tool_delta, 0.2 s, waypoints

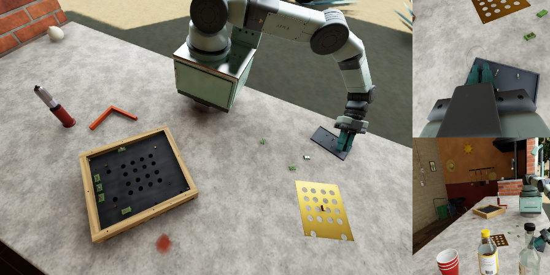R 597 623 376, -22 62 -75, -96 1 29, 11. Camera 644, 5 84 54, 100 -6 0

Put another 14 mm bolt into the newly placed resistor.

R500500501500501500489
